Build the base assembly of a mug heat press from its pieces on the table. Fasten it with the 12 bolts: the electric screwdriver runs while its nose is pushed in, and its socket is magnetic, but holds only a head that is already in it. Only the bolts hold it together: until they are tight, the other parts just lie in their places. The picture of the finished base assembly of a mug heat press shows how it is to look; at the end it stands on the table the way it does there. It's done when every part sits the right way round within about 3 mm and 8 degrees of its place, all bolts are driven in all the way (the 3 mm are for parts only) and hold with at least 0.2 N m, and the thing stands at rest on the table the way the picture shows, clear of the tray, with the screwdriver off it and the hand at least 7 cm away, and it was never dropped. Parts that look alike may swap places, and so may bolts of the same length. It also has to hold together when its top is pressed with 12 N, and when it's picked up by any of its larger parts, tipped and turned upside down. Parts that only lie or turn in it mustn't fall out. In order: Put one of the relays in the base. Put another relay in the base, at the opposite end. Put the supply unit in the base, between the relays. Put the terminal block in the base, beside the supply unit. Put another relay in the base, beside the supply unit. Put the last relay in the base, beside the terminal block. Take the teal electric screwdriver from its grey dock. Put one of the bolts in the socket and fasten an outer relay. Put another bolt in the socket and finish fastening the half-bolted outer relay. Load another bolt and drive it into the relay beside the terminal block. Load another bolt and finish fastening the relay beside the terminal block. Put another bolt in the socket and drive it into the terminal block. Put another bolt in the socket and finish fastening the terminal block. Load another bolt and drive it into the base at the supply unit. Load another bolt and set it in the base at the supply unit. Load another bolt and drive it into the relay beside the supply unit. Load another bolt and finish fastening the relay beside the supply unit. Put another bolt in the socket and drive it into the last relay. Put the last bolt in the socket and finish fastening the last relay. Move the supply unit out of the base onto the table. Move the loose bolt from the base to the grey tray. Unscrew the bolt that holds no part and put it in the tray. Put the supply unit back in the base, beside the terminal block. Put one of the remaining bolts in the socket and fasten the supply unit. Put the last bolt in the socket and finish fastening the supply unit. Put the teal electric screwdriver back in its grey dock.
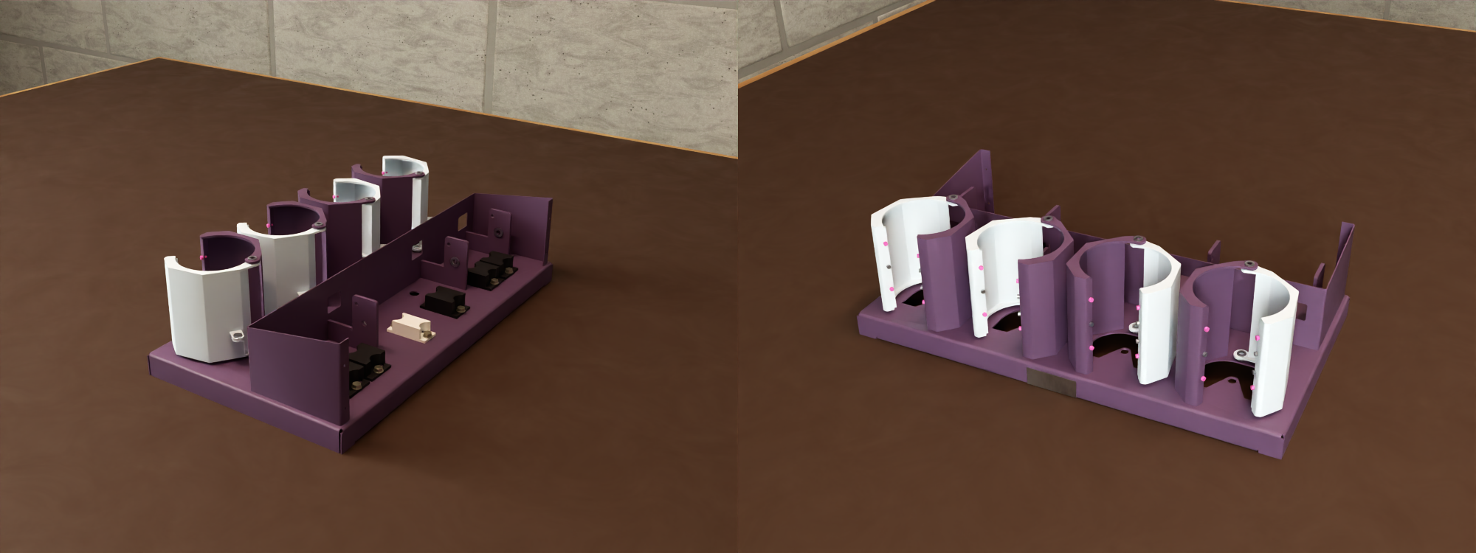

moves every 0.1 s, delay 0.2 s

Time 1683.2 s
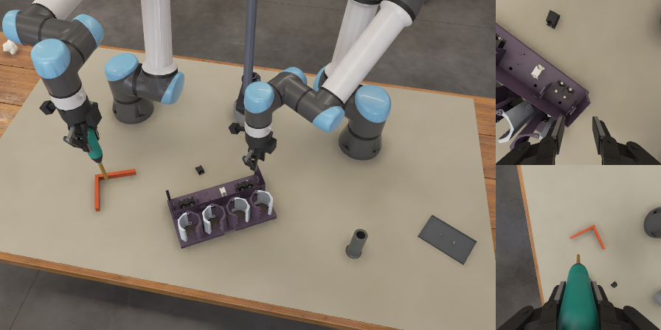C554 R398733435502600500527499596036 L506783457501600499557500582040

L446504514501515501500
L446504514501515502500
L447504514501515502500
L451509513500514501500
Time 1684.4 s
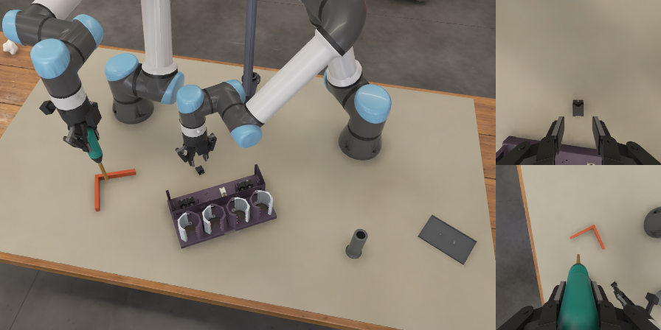C554 R398733435502600500527499596036 L461800470500600500587500550040

hold
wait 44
L500504500500500500493
L500513500
L501519500
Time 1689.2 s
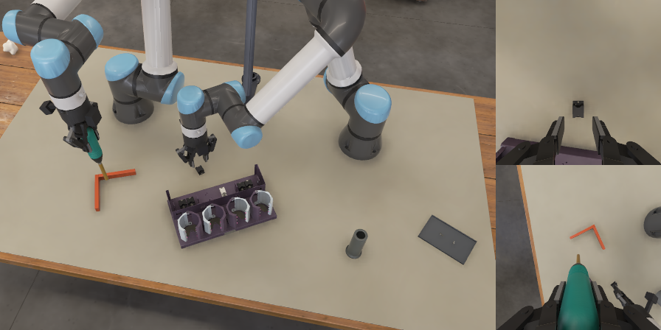C554 R398733435502600500527499596036 L461800470500600500587500550040

L500517500
L500512500
L500506500
L500503500
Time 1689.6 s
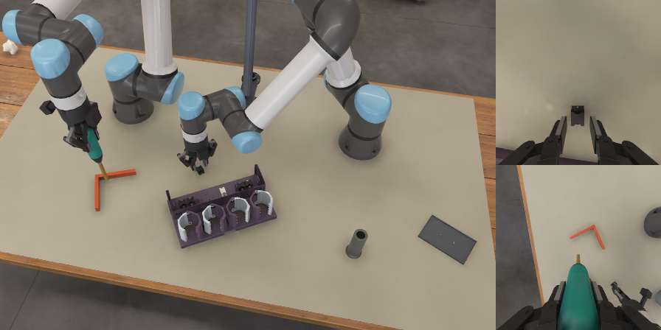C554 R398733435502600500527499596036 L461807470500600500587500550033

hold
hold
L500500500500500500486
hold
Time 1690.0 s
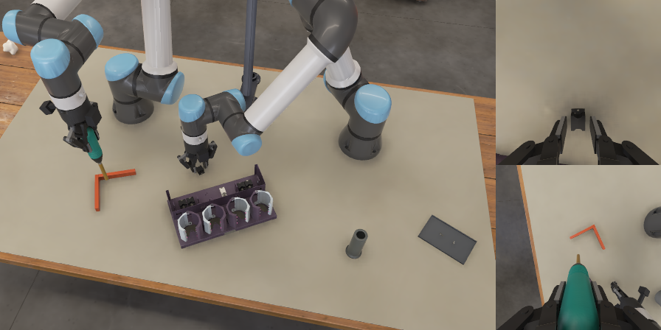C554 R398733435502600500527499596036 L461808470500600500587500550033

hold
hold
L500500500500500500490
L500500500500500500490
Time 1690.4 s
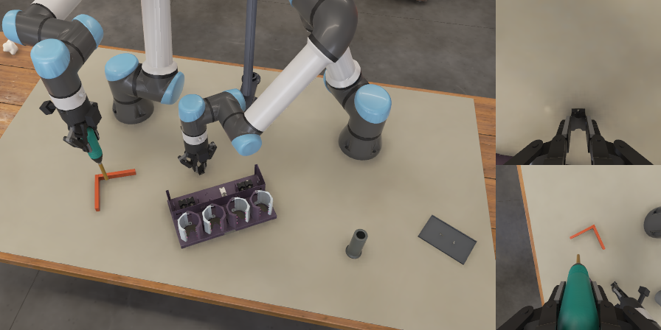C554 R398733435502600500527499596036 L461808470500600500587500550020

L500500500500500500490
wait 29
L500496500
L500486500
L501475498
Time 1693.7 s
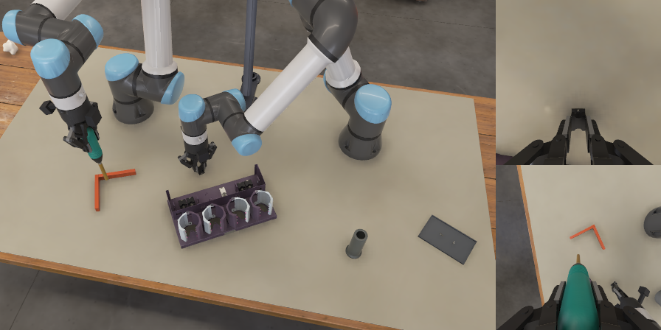C554 R398733435502600500527499596036 L461808470500600500587500550019

L503465493500501500500
L505462484500503500500
L509465472500505500500
L512471463501507499500
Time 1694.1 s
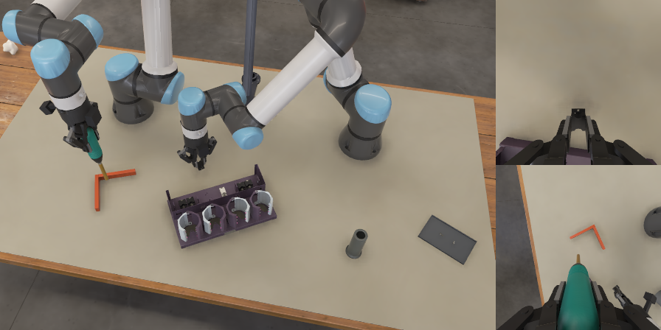C554 R398733435502600500527499596036 L462799469499600499587501549019

L513473458501508499500
L512481459500507499500
L510497466499506500500
L508514475499504500500
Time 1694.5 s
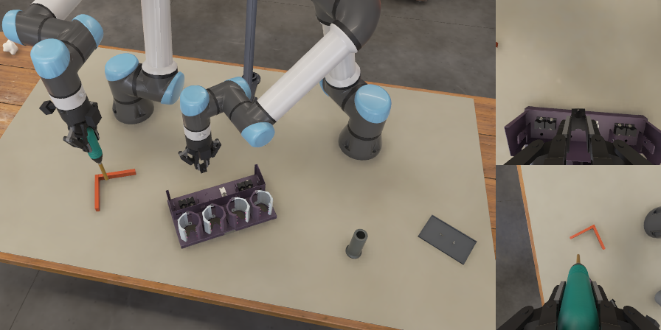C554 R398733435502600500527499596036 L466785454499600500591500540019

L505525486
L502529494
L501528497500500500500
L501524498
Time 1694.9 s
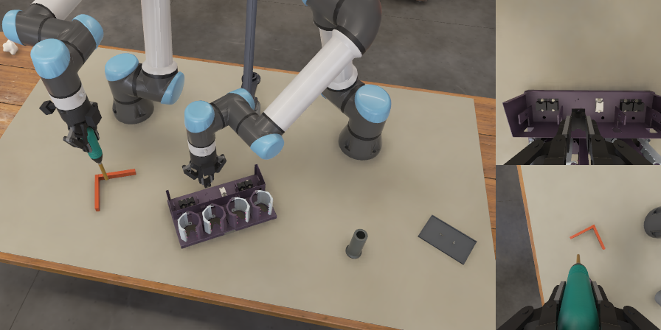C554 R398733435502600500527499596036 L470789443499600500594500535019

L501518499
L500512500
hold
L500502500
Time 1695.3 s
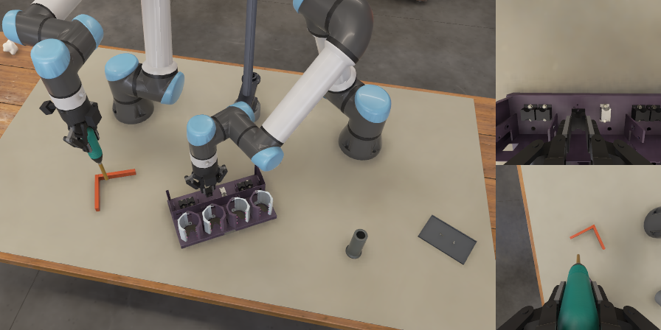C554 R398733435502600500527499596036 L470799442500600500594500535019

hold
hold
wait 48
L500502500500500499500
L500505499500500498500
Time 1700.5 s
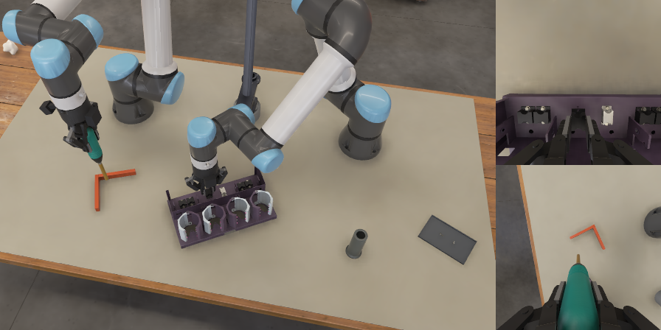C554 R398733435502600500527499596036 L470801442499600500594500535019

L500506499
L500505499
L499504499
L500504499
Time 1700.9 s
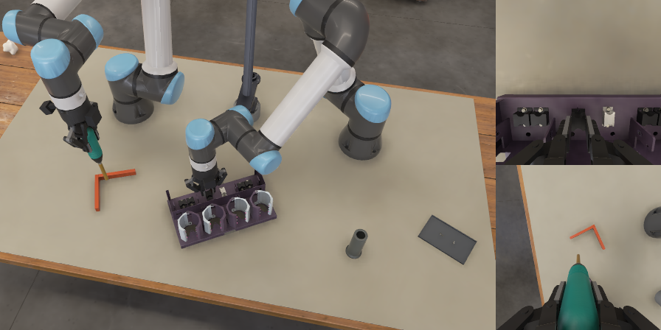C554 R398733435502600500527499596036 L470802442501600500594499535019

L500503500
L500502500
L500503500
L501503500
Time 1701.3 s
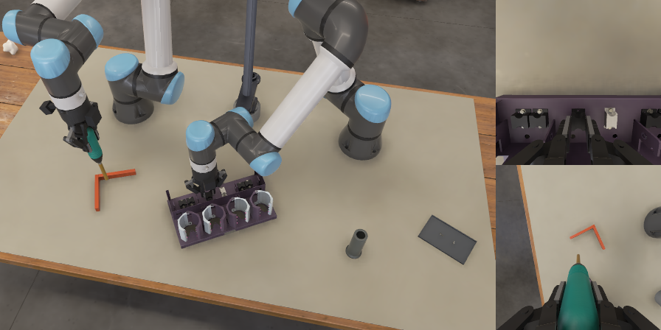C554 R398733435502600500527499596036 L470804441501600500594499535019

hold
hold
L501503500
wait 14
L500502500
L500501500501500499515
L500501500501500499507
hold
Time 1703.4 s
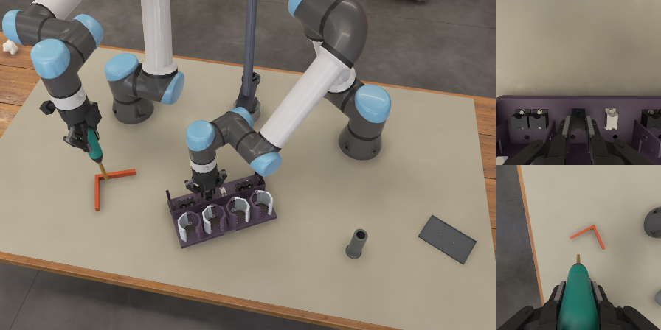C554 R398733435502600500527499596036 L470804442501600500594499535020

L500500500
hold
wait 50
R502499500 L500498500
R512498500 L500489500
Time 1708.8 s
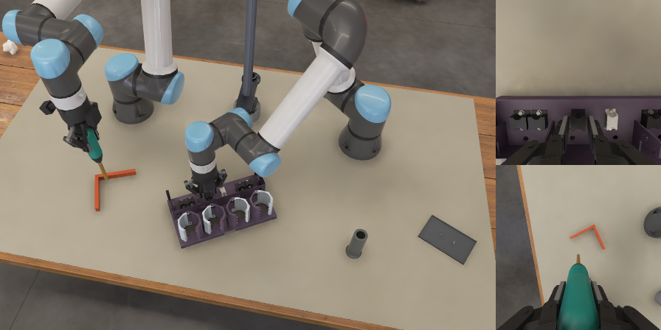C554 R398733435502600500527499596036 L470804442502600501594498535027

R524497500 L500478500
R537496500 L499470501
R547495500 L500464503500500500483
R551494500 L506458504500497500500
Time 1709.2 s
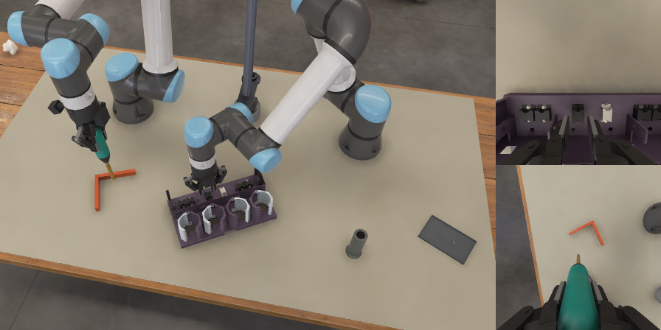C554 R405732435502600500527499596036 L470798442501600501594498535027

R550495500 L516459502500494500500
R551496500 L532475497500489499500
R551495500 L546494493501485499500
R551495501 L552503490501483499500
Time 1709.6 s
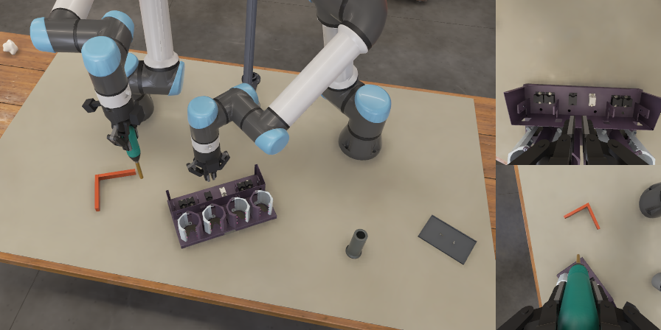C554 R427731435501600500527499596036 L475781443501600500591499541010

R551495501 L553505490500483499500
R551495501 L553506490500483499500
R551495501 L553506490500483498500
R552495501 L554505489500482498500
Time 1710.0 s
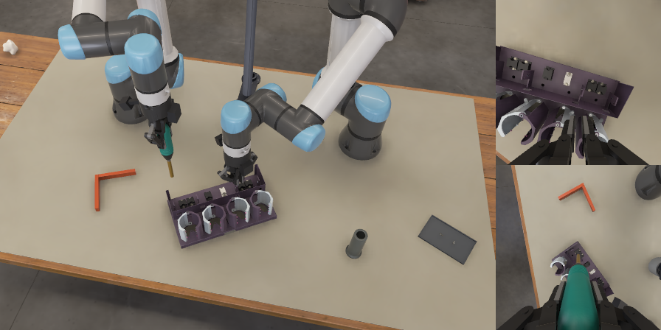C554 R450729436501600500527499596036 L497782439501600501579499562010

R552496500 L553505489500483499500
R552496500 L552506489500483499500
R552496500 L553507489500483498500
R552495499 L553507489500483498500
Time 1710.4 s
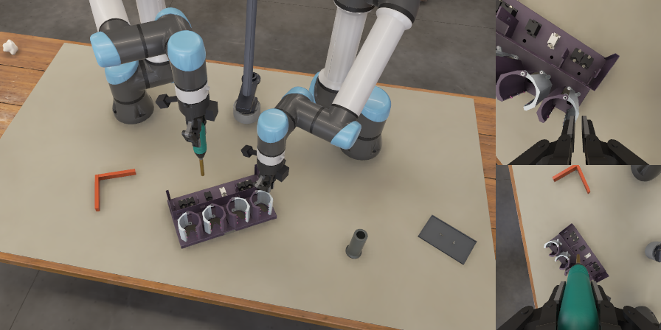C554 R473727436501600500527500596036 L520784434501600502560498580010

R552495499 L553506490500483498500
R552495500 L553506490500483498500
R552496500 L553506489500482498500
R551496500 L552506490500482498500
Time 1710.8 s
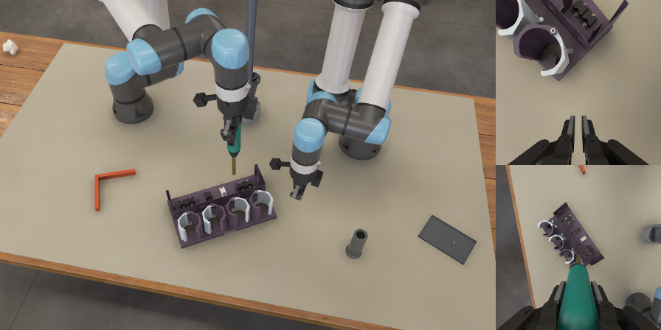C554 R495726436501600500527500596036 L543786429501600502538497593010

R552496499 L553506490500483498500
R551496499 L553506489500483498500
R551496499 L553505489500483498500
R549496500 L553505489500483498500
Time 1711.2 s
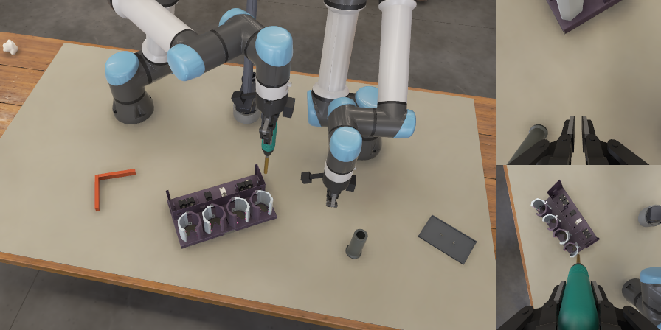C554 R518724436501600500527500596036 L566789425502600503513497599010

R545498501 L552505489500483498500
R536507500 L553505489500483498500
R525514500 L553506489500483498500
R512516499 L554506489500483498500
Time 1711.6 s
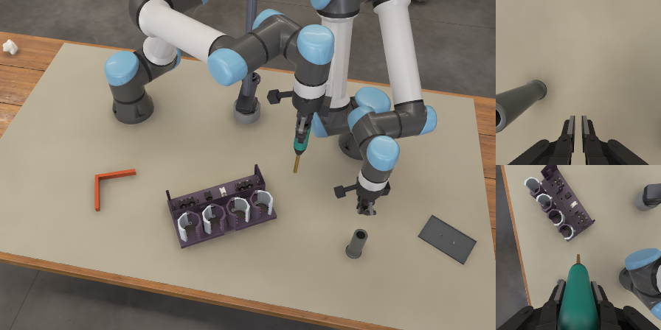C554 R539723436501600500527500596036 L588791420502600504487497599010

R503511500 L554505489500483497500
R499505500 L553505490500483497500
L552505490499483498500
L553506490499483498500
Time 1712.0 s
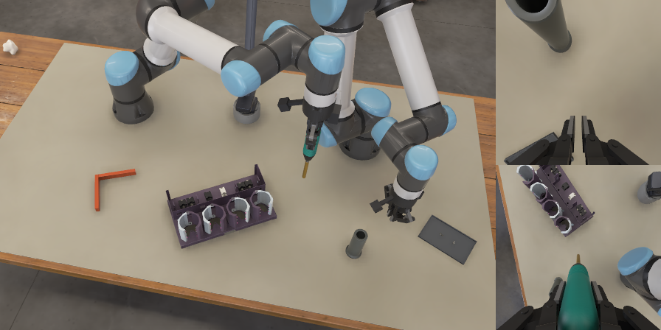C554 R543730436501600500527499596036 L612793415503600505462497592010

L553505489500483498500
L553506489500483498500
L553506489499483498500
L553507490500483498500
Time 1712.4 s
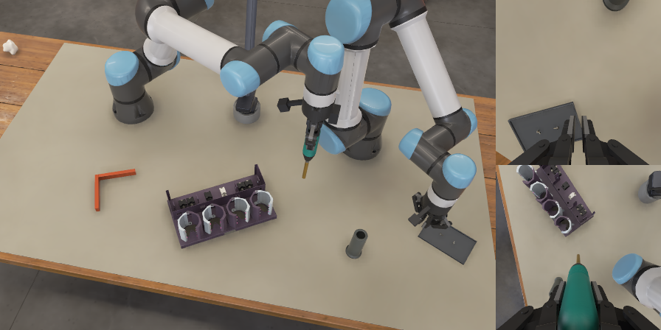C554 R543730436501600500527499596036 L634795411503600505440498580010

L548509490500484498500
L536516492500488498500
L523521495499493498500
L511519498
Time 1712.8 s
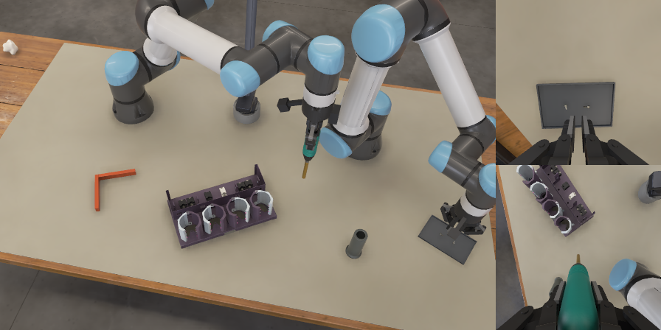C554 R543730436501600500527499596036 L655799407503600506422499563010

L504514499500499499500
L501507500
L500503500
hold
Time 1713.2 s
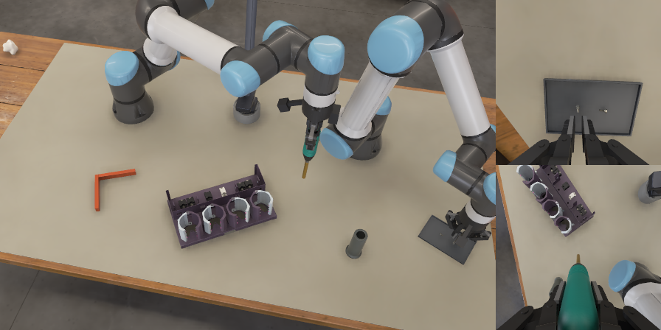C554 R543730436501600500527499596036 L660806406504600506420500559010

hold
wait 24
L499502500500499500500
L499504499500496500500
L500506499500495500500
